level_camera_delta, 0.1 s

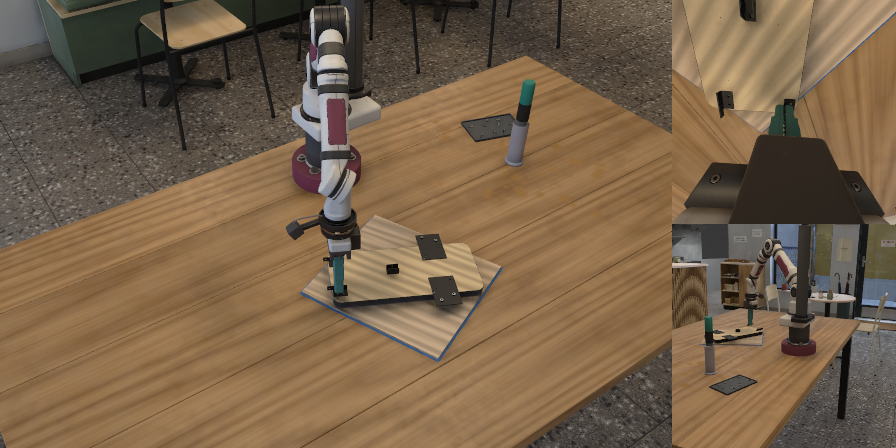R 0 991 966, 1 100 -5, 12 -5 -99, 1. Camera 1045, 0 65 76, 100 0 0

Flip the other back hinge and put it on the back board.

R500502499500500500499
